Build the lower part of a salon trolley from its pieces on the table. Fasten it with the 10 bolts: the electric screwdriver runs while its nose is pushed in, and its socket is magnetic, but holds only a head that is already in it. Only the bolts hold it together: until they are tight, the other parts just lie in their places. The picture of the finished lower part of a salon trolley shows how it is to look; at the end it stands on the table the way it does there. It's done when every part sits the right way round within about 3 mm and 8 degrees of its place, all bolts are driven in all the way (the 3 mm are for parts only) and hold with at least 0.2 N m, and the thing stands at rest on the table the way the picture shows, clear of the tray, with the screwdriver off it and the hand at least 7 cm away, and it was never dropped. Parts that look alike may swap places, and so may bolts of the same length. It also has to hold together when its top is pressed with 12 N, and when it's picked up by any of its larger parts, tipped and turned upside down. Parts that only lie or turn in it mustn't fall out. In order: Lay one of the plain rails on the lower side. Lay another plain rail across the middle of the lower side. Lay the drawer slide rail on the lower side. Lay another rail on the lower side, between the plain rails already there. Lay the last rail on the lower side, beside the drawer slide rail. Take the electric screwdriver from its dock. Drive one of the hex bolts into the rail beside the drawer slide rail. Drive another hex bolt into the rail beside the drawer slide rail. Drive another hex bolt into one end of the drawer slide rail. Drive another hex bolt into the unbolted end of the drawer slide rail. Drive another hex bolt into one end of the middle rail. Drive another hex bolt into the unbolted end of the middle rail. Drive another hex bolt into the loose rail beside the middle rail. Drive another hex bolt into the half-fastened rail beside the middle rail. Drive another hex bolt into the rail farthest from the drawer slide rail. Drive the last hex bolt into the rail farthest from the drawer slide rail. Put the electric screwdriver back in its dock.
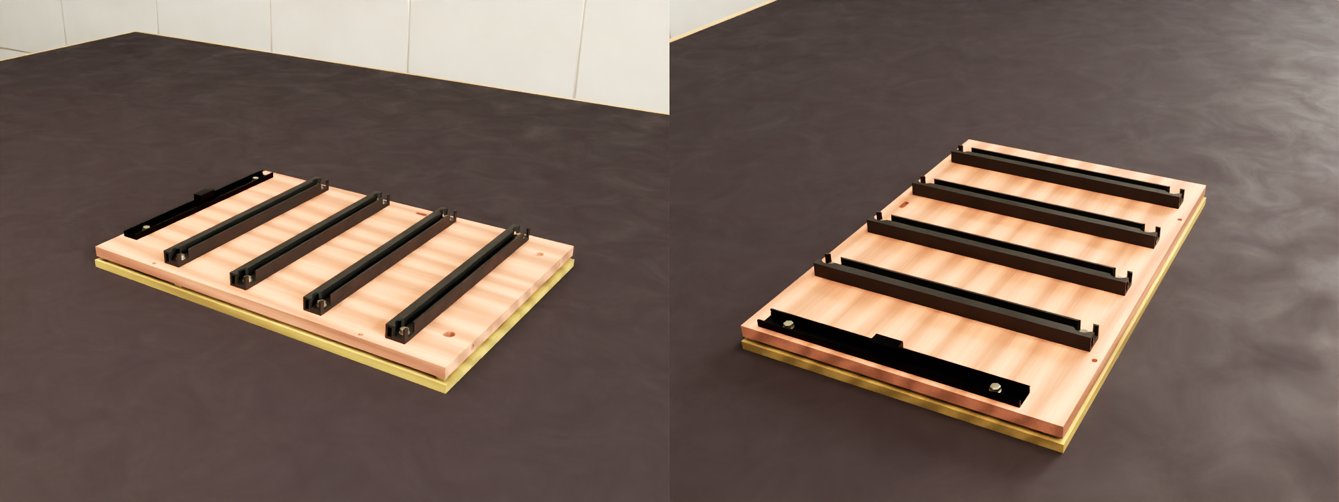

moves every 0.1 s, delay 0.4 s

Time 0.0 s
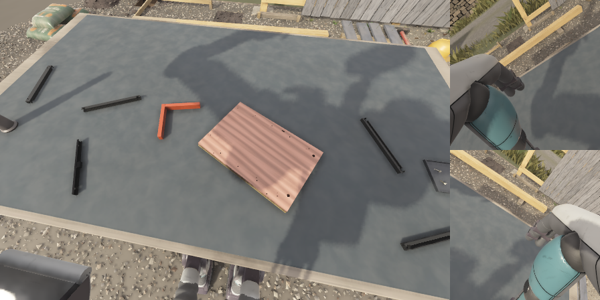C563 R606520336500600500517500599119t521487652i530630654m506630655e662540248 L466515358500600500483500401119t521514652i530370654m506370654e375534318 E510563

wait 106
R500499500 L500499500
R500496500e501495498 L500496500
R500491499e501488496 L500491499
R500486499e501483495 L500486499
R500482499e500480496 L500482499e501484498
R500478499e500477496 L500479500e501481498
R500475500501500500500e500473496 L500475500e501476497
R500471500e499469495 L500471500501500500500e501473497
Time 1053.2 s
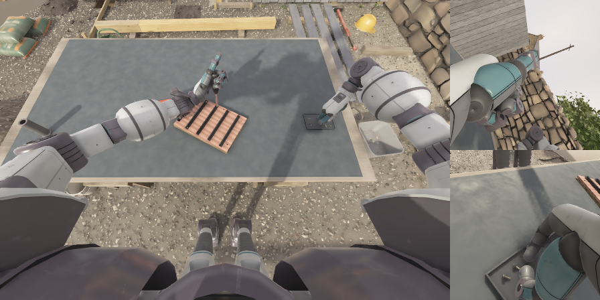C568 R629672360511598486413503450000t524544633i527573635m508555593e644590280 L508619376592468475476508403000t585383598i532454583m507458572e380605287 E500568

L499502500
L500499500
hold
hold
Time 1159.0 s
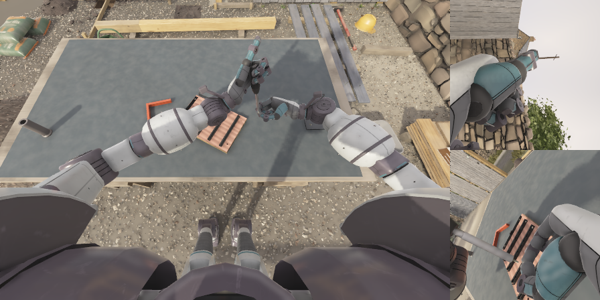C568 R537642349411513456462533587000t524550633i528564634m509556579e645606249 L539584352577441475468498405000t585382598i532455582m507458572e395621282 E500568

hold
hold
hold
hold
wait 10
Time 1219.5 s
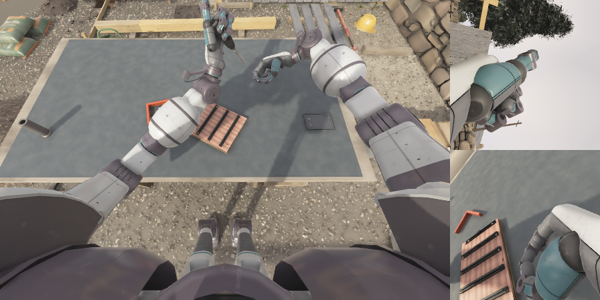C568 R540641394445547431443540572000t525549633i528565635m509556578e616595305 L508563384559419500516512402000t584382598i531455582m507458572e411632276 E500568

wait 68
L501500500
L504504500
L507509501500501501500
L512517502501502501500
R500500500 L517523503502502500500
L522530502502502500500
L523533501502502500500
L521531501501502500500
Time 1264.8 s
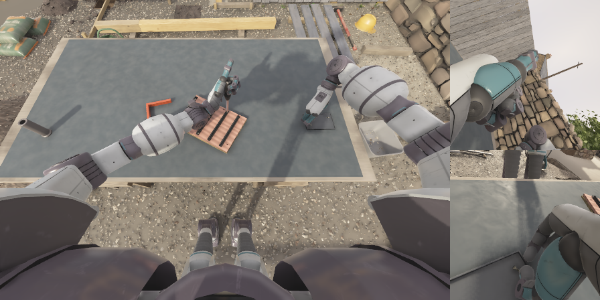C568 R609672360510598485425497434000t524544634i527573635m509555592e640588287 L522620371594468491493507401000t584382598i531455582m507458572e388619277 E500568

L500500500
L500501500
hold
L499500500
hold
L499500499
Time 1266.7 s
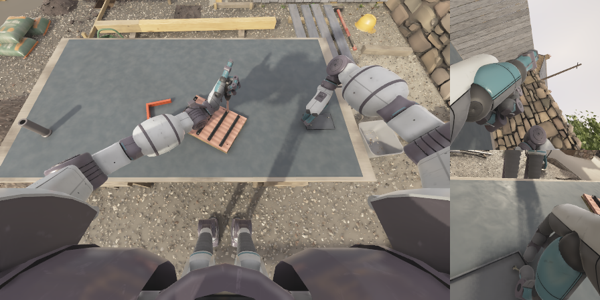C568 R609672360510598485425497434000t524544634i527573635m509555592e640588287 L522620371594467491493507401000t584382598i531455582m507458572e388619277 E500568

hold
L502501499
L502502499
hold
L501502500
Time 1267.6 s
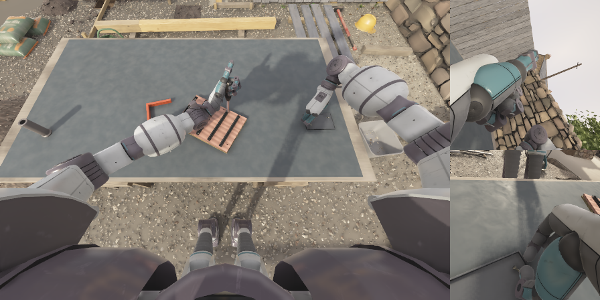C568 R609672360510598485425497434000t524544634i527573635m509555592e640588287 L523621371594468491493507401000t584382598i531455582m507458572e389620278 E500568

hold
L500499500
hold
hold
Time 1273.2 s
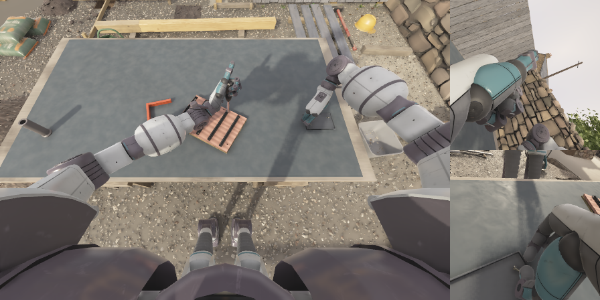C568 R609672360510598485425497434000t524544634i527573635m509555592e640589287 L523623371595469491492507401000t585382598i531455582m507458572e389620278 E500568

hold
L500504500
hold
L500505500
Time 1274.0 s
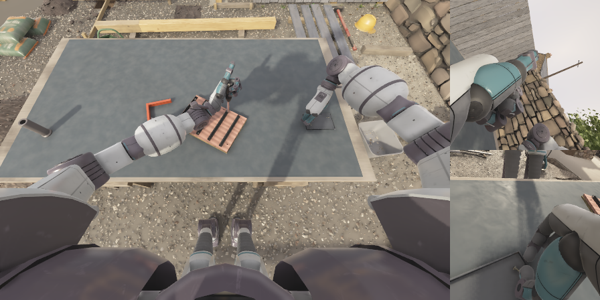C568 R609672360510598485425497434000t524544634i527573635m509555592e640589287 L524623371595469491492507401000t585382598i531455582m507458572e389620278 E500568

hold
hold
L500505501
hold
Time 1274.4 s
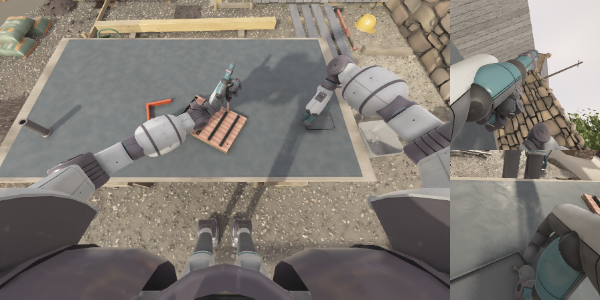C568 R609672360510598485425497434000t524544634i527573635m509555592e640589287 L523623371595469490492508401000t585382598i531455582m507458572e389620278 E500568

L499505500
L499505500
hold
L500505500
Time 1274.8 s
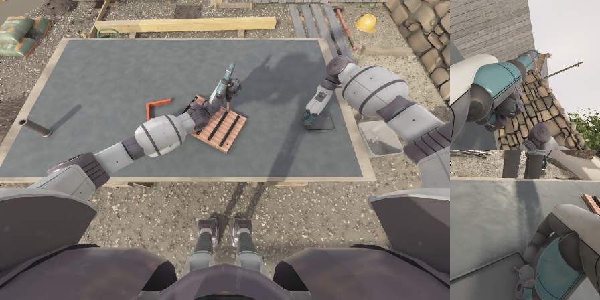C568 R609672360510598485425497434000t524544634i527573635m509555592e640589287 L524623371595469491492507401000t585382598i531455582m507458572e390620278 E500568

hold
hold
L499505500
hold
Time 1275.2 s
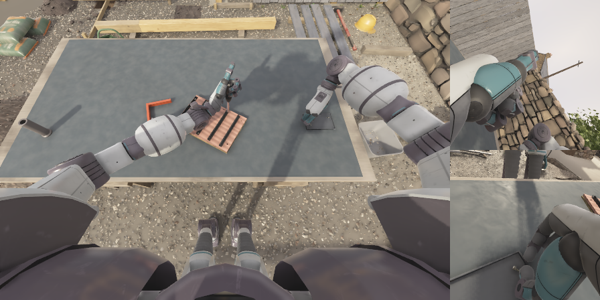C568 R609672360510598485425497434000t524544634i527573635m509555592e640589287 L524624371595469491492507401000t585382598i531455582m507458572e390620278 E500568

hold
L500505500
hold
hold
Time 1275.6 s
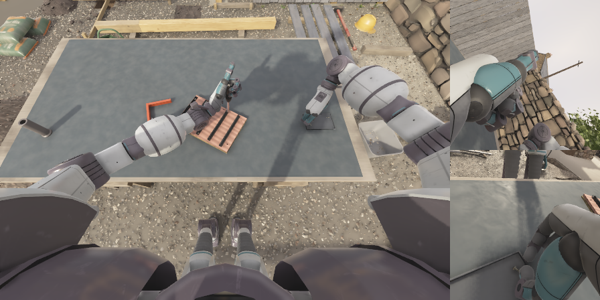C568 R609672360510598485425497434000t524544634i527573635m509555592e640589287 L523624371595470491492507401000t585382598i531455582m507458572e390620278 E500568

L499505500
hold
hold
hold
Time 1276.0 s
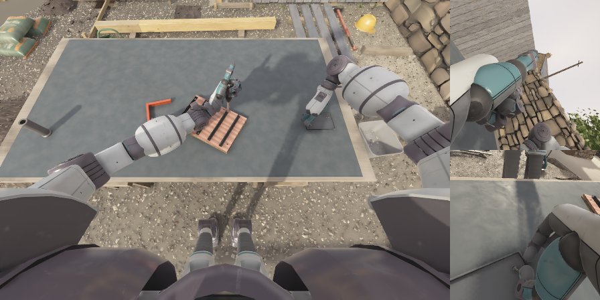C568 R609672360510598485425497434000t524544634i527573635m509555592e640589287 L524624371595470491493507401000t585382598i531455583m507458573e390620278 E500568

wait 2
R502503499500501500500 L500506500
R505507497500503500500
R504508497
R502507499 L499505500
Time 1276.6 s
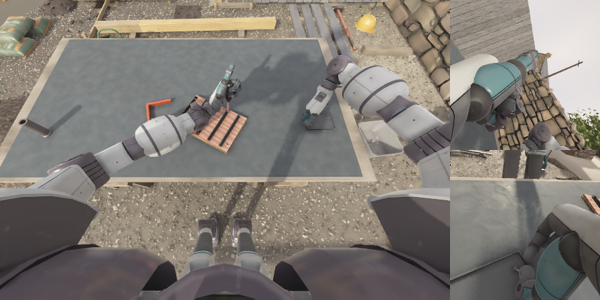C568 R609672360510598485425497434000t524544634i527573635m509555592e640589287 L523624371595470490492508401000t585382598i531455582m507458572e390620278 E500568

R500506501
R500506501
R500505501
R500505500
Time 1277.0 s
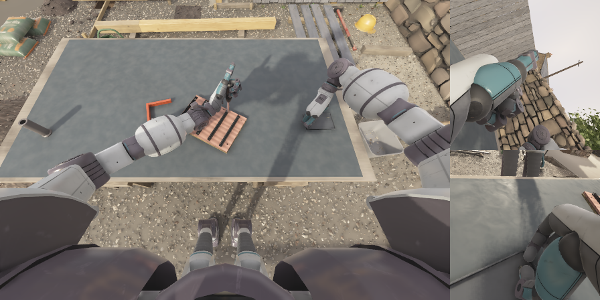C568 R610674359509598485423497436000t524544634i527573635m509555592e640589286 L524624371595470490492508401000t585382598i531455582m507458572e390620278 E500568

R500504500
R500504500
Ri500500501 L500506501
Rt500501500
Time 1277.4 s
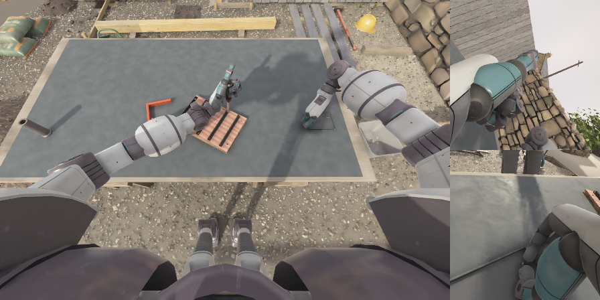C568 R610676359509598485423497436000t524544633i527573635m509555592e640590286 L524624371595470490492508401000t585382598i531455582m507458572e390620278 E500568

Rt500504500i500497501
Ri500496501
Rt500504500i500496501
Rt500503500i500496500
Rt500503500
Rt500500501i500500501
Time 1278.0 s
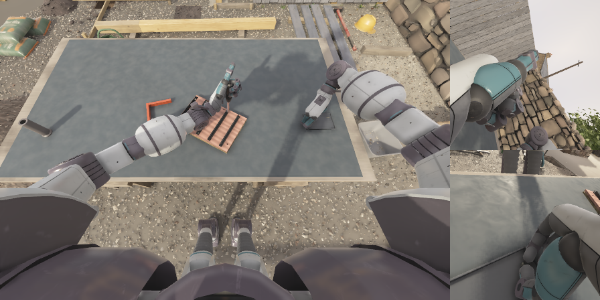C568 R610676359509598485423497436000t524546633i527570635m509555592e640590286 L524624372595470490492508401000t585382598i531455582m507458572e390620278 E500568

Rt500501499i500498499
Rt501503498i501496498m500499496
hold
Rt500503499m500500496
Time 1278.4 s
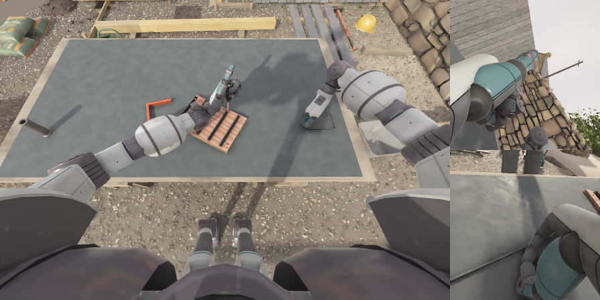C568 R610676359509598485423497436000t524549633i528567635m509555592e640590286 L524624371595470490492508401000t585382598i531455582m507458572e390620278 E500568

Rm500500496
Rm500500496
Rm500500496
Rm500500496
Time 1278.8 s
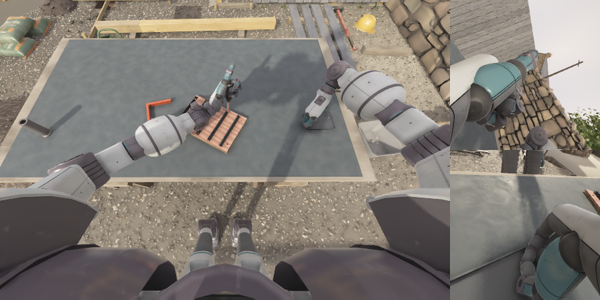C568 R610677359509598485423497436000t525550632i528566635m509554589e640590286 L524624371595470490492508401000t585382598i531455582m507458572e390620278 E500568

Rm500500496
Rm500500496
Rm500501497
hold
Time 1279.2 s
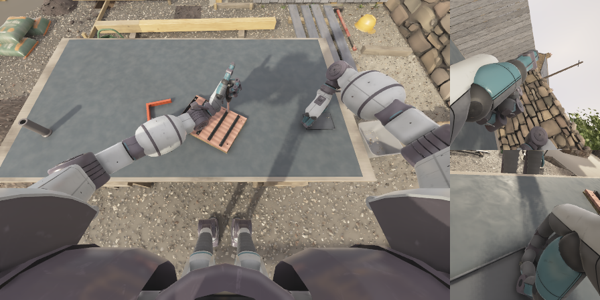C568 R610677359509598485423497436000t524550633i528566635m509554584e640590286 L524624371595470490492508401000t585382598i531455582m507458572e390620278 E500568

Rm500501499
hold
hold
hold
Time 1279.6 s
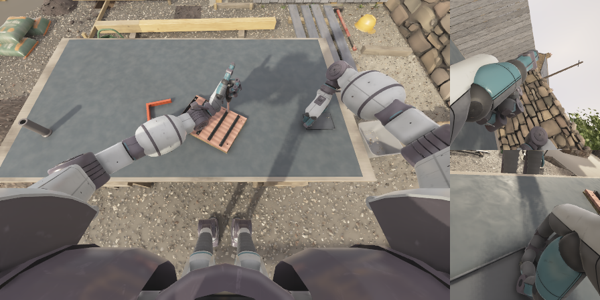C568 R610677359509598485423497436000t524550633i528566635m509556579e640590286 L524624371595470490492508401000t585382598i531455582m507458572e390620278 E500568

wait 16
R500502500
R501500501
R501497501
R501495501
R500496500
hold
hold
hold
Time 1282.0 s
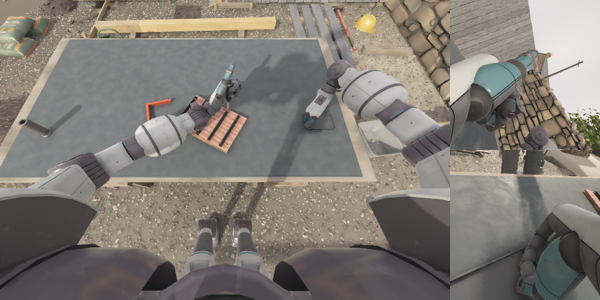C568 R610676359509598485423497436000t524550633i528566635m509556579e640590286 L524624371595470491492507401000t585382598i531455582m507458572e390620278 E500568

hold
hold
hold
hold
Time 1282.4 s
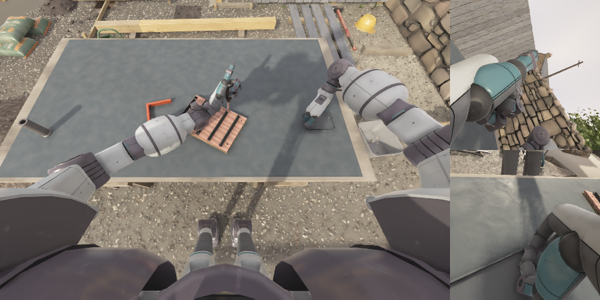C568 R610675359509598485423497436000t524550633i528566635m509556579e640590286 L524624371595470491492507401000t585382598i531455582m507458572e390620278 E500568

Rt501503499
Rt501503498
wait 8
Ri500497499
hold
hold
hold
hold
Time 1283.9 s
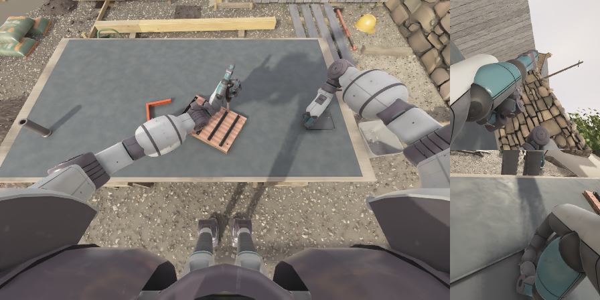C568 R610675359509598485423497436000t525550633i528566635m509556579e640590286 L524624371595470491492507401000t585382598i531455582m507458572e390620278 E500568

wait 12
R500500501
L499505500
R500499500 L498504500
R499498500 L498503501499499498500
R499498501 L498502501500498498500
R500498501 L499501501500497498500
R500498501 L499500502499496498500
R500497501 L498500502499496498500
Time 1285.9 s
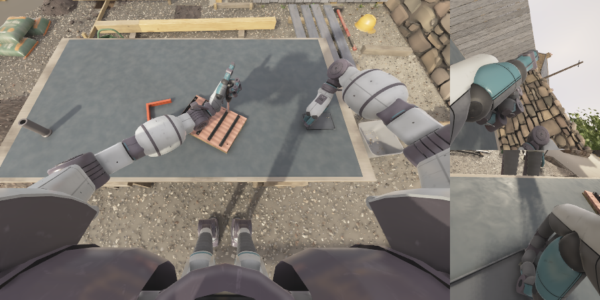C568 R610675359509598485423497436000t524549633i528566635m509556579e640590286 L523624371595470491492507401000t585382598i531455582m507458572e389620278 E500568

R500496500 L498500502500496499500
R501496500 L499500501500496499500
R501497500 L501500500500496499500
R500497499 L502499501500497500500
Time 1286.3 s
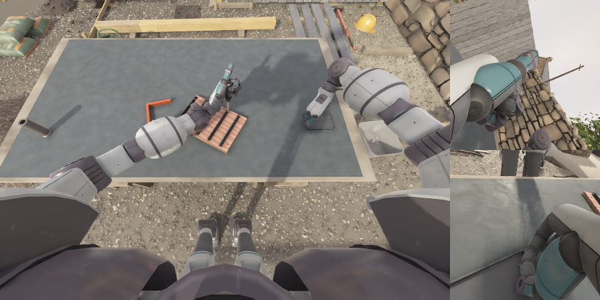C568 R610673359509598485423497436000t524549633i528566635m509556579e641589285 L523623372595469495497507400000t585382598i531455582m507458572e391623274 E500568

R500497499 L502499502500497500500
L501499502500499500500
L500499501500501500500
L499499500500502500500
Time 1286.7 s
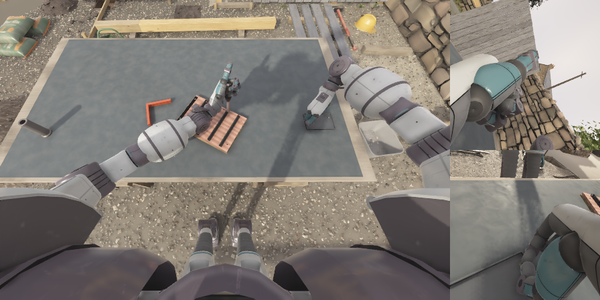C568 R610672359509598485423497436000t524549633i528566635m509556579e641588285 L523622373595468499502507400000t584382598i531455582m507458572e393626271 E500568

L500499498500502501500
L501499497500502501500
hold
hold
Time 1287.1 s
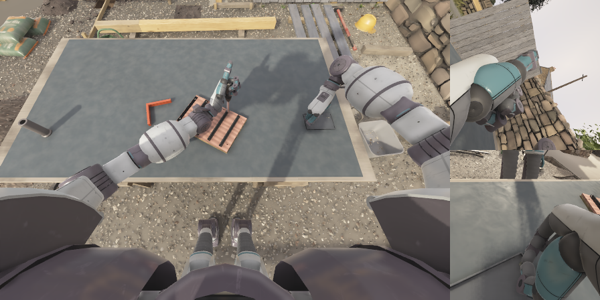C568 R610671359509598485423497436000t524549633i528566635m509556579e642588285 L523622373594467500503507400000t584382598i531455582m507458572e394626271 E500568

L500500500
hold
R500500500
hold
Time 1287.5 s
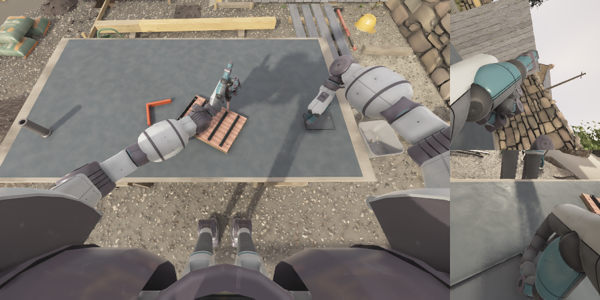C568 R610671359509598485423497436000t524549633i528566635m509556579e642588285 L523622373595467499501507400000t584382598i531455582m507458572e393625272 E500568

hold
hold
hold
hold
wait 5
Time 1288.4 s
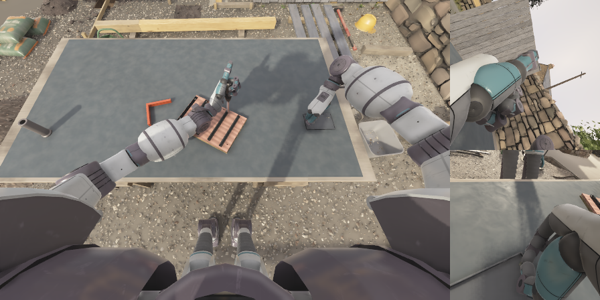C568 R610671359509598485423497436000t524549633i528566635m509556579e642588285 L523622373595467499501507400000t584382598i531455582m507458572e393625272 E500568

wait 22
L500499500500499501500
L499499501500497501500
hold
L500499498500501500500
L501499498500504500500
L502498499500505501500
L502498501500502501500
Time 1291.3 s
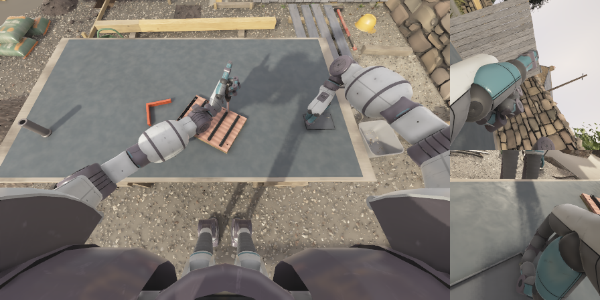C568 R610671359509598485423497436000t524549633i528566635m509556579e641588285 L523622373595468501503507400000t584382598i531455582m507458572e393627270 E500568

L501498503500498501500
L500498501
hold
L500498499
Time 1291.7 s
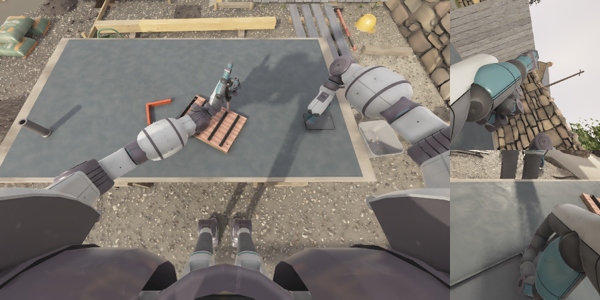C568 R610671359509598485423497436000t524549633i528566635m509556579e642588285 L523622372594467496499507400000t584382598i531455582m507458572e392624273 E500568

hold
hold
hold
L500499500
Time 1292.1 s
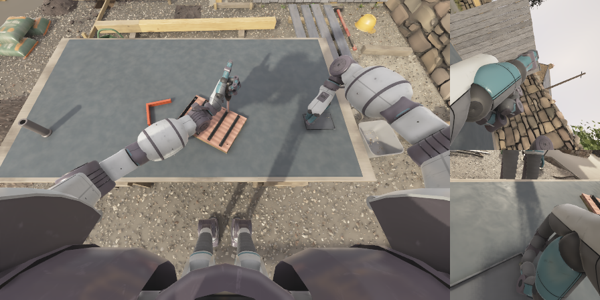C568 R610671359509598485423497436000t524549633i528566635m509556579e641588285 L523622373595467498501507400000t584382598i531455582m507458572e392625272 E500568

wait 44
R500497500 L500498500
R500493500 L500497500
R499487500499501500500 L500493500
R497483499498503499500 L500491500
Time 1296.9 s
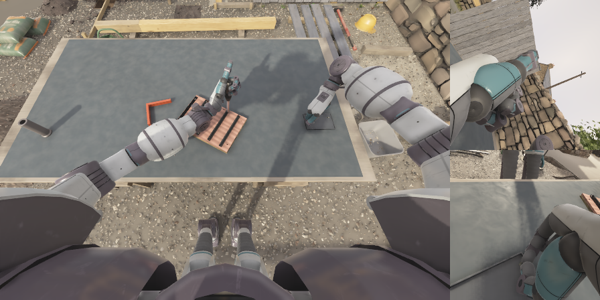C568 R610671359509598485423497436000t524549633i528566635m509556579e641588285 L523622373595467498501507400000t584382598i531455582m507458572e392625272 E500568

R493483500495505498500 L500488500
R489485500492507497500 L500487499
R485488501489510496500 L501486499500500500500
R483491501487512496500 L502486499
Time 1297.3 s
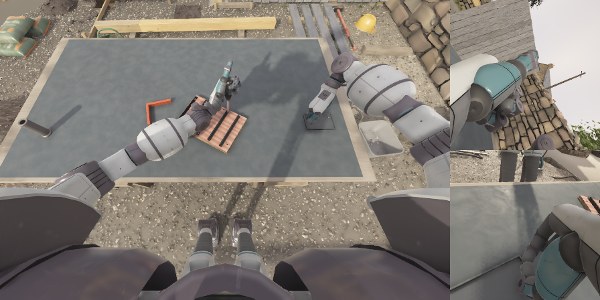C568 R610666359510598483422497438000t524549633i528566635m509556579e643587285 L523619373594467498501507400000t584382598i531455582m507458572e392625272 E500568

R483493500486512495500e489500515 L504484497499502499500
R483494500486512495500e492493516 L506483496499503497500
R484494500486513495500 L506482495499503497500
R483495500487513495500 L507482495499503497500
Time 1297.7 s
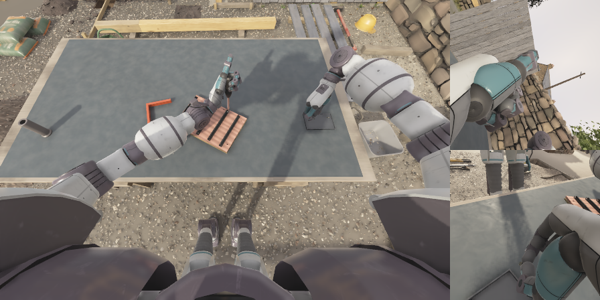C568 R604660359511594468414493450000t524549633i528566635m509556579e639588289 L523614373594467498501507400000t584382598i531455582m507458572e391624272 E500568

R482496500487513496500i500498499 L507483496499503497500
R483495501487513496500 L507483496499503496500
R483496501486512495500 L507482496499503496500
R483496500486512495500 L507482496500503497500
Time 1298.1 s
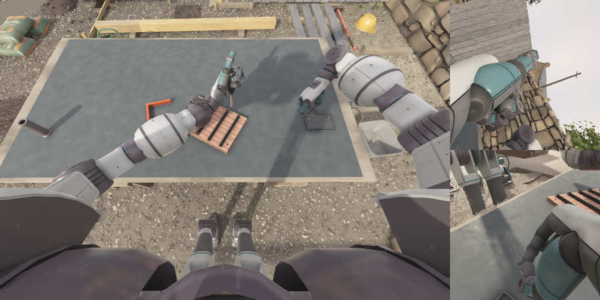C568 R597657357511584447405492468000t524549633i528565635m509556579e635587295 L526606371592462495497505400000t584382598i531455582m507458572e391623274 E500568

R484497500487512495500e493502505 L507482496500503497500
R485497499487513495500 L507483496499504497500
R485497498487513495500 L507483496499504497500
R485497498487513496500 L507483497499503497500
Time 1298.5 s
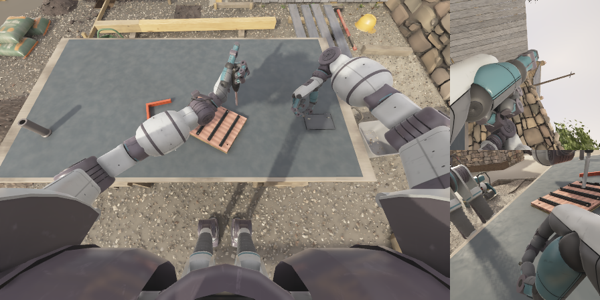C568 R590655357506573432401494485000t524549633i528566635m509556579e631589297 L528599369590457492493504400000t584382598i531455582m507458572e392623275 E500568

R484497499487513496500 L507483496499503496500
R484497499487512495500 L508483496499503496500
R484498499487512495500 L507482496499503497500
R485498498487513495500 L507481496499503497500
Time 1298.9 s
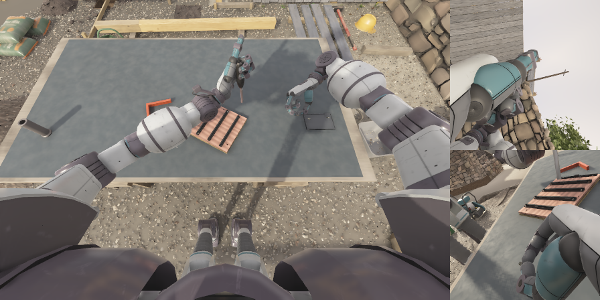C568 R583653356497558419400501505000t525549633i528566635m509556579e628590299 L531592367587452488488503401000t584382598i531455582m507458572e393622279 E500568

R485499497486513495500 L506480496499503496500
R484499497486513496500 L507481496499503496500
R484498497487513496500 L506482497499503497500
R484498497487513495500e509501488 L506482496499503497500
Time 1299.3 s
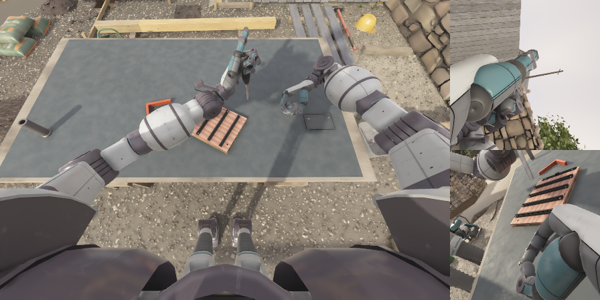C568 R576651356485542410403511521000t525549633i528565635m509556579e627593298 L534585366583447485484502401000t584382598i531455582m507458572e395621281 E500568

R484498498487513495500 L506482495499503496500
R484499497487513495500 L507482495499503496500
R485499496487513495500e509507482 L507483496499503496500
R485497497487513495500 L506482496499503497500
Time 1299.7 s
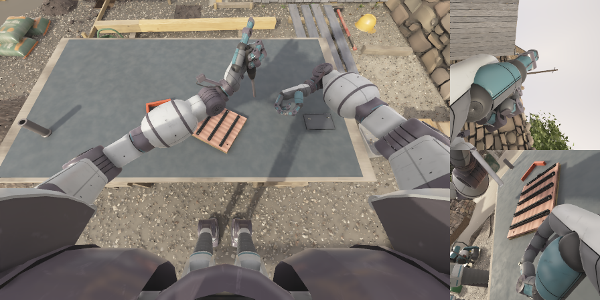C568 R567650354469523408411526537000t525549633i528565635m509556579e629596293 L537576364579441482479502402000t584382598i531455582m507458572e398621284 E500568

R487499497488512496500 L506484497499503497500
R489499497490511497500 L506487498500502497500
R492500498493508497500 L505491498500502498500
R495500499496505498500 L503495498
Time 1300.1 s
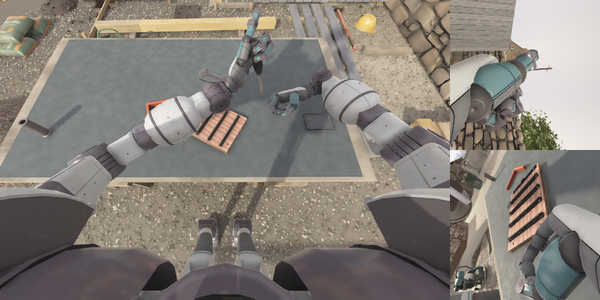C568 R561649354455510411419539545000t525549633i528565635m509556579e632597289 L539569362575437480475502403000t584382598i531455582m507458572e400621286 E500568

L501497499
R499501499499501500500 L500499500500500500500
hold
hold
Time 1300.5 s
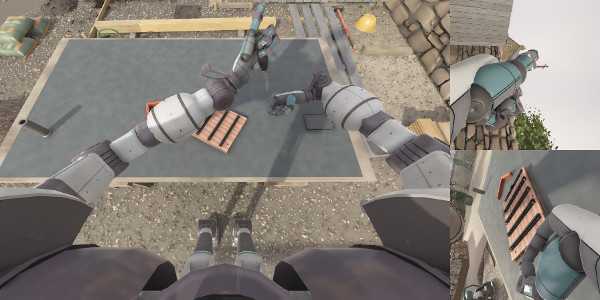C568 R555648353444501417428549549000t525549633i528565635m509556579e636598283 L541564361571434478472502404000t584382598i531455582m507458572e402621289 E500568

hold
hold
hold
hold
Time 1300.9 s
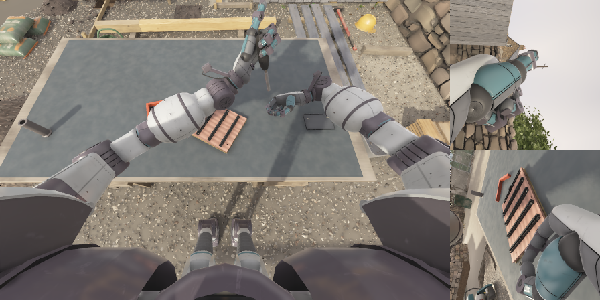C568 R555648353443500418429549550000t525549633i528565635m509556579e636598282 L541564361571433478472502404000t584382598i531455582m507458572e403621289 E500568

hold
hold
hold
hold
hold
hold
hold
hold
hold
hold
hold
hold
hold
hold
hold
hold
hold
hold
hold
hold
hold
hold
hold
hold
Rt501504498
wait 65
Ri500498500
hold
hold
hold
Rt501504497
hold
hold
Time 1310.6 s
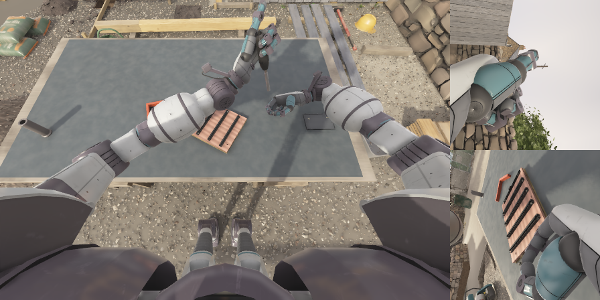C568 R555648353443500418429549550000t525549633i528565635m509556579e636598282 L541564361571433478472502404000t584382598i531455582m507458572e403621289 E500568

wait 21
L501501499
L502506499499498500500
L504513500497496500500
L508523502496493500500
L511529502495491500500
L511535502494490499500
L511535501494490499500
